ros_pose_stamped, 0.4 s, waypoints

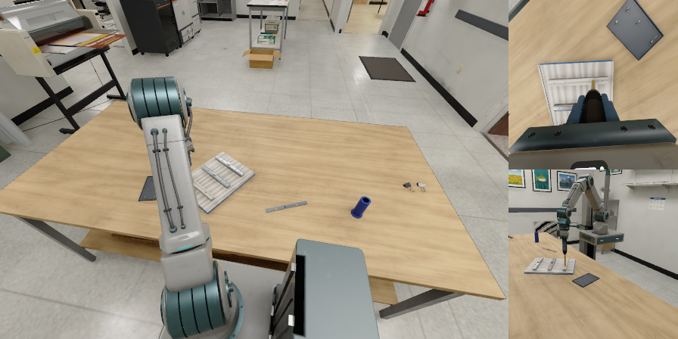R 339 -501 161, 0 1 -100, 87 -49 -1, 29. Base. Head -80 47. Camera -63 71 785, 12 -67 -73, -98 -17 0
pose: {position: {x: 0.3390, y: -0.5008, z: 0.1614}, orientation: {x: -0.864, y: -0.504, z: -0.001, w: 0.004}}
gripper: {position: 0.0294}
base: {forward: 0.0000, left: 0.0000, turn_left: 0.000}
head: {pan: -1.395, tilt: 0.816}

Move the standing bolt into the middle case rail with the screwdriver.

pose: {position: {x: 0.3387, y: -0.5009, z: 0.1612}, orientation: {x: -0.784, y: -0.621, z: -0.002, w: 0.002}}
gripper: {position: 0.0195}
base: {forward: -0.0001, left: 0.0000, turn_left: 0.000}
